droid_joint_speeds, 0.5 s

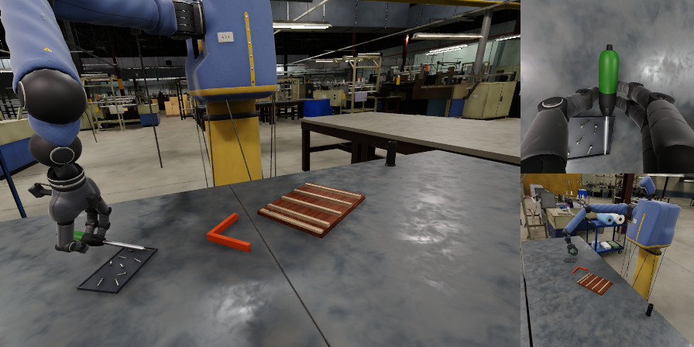R joints 88 44 -127 74 -73 12 -39, 703 -555 53, -34 -13 -93, -88 39 27, 21, tips 0 -22 176, 15 21 178, -15 22 177. Torso joints 841. Base. Camera 1343 -292 374, -91 27 -31, 30 95 -6

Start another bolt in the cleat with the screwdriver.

[0.16, 0.16, 0.20, 0.32, -0.03, 0.07, 0.66, 0.96, 0.000, 0.000, 0.000, 0.000, 0.000, 0.000, 0.000, 0.000, 0.000, -0.027, 0.000, 0.000, 0.000]
